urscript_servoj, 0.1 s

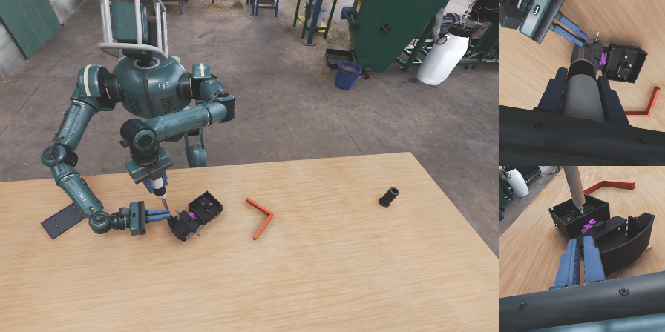R joints 68 21 -86 58 -22 59 -99, 533 45 66, -15 97 -20, 99 16 0, 7. L joints 107 11 -88 61 -78 103 -96, 540 55 255, 0 0 -100, -53 85 0, 37. Torso joints 283. Base. Camera 1007 230 863, -64 15 -75, 16 99 6
servoj([1.1806, 0.3609, -1.4923, 1.0048, -0.3778, 1.0369, -1.7335]) # right
rq_move(238) # right
servoj([1.8737, 0.2005, -1.5294, 1.0719, -1.3552, 1.7978, -1.6788]) # left
rq_move(170) # left
set_torso([0.283])
set_base([0.000, 0.000, 0.0000])

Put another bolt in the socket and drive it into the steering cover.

servoj([1.1801, 0.3612, -1.4943, 1.0038, -0.3798, 1.0370, -1.7326]) # right
rq_move(235) # right
servoj([1.8706, 0.2424, -1.5166, 1.1145, -1.3616, 1.8084, -1.8377]) # left
rq_move(255) # left
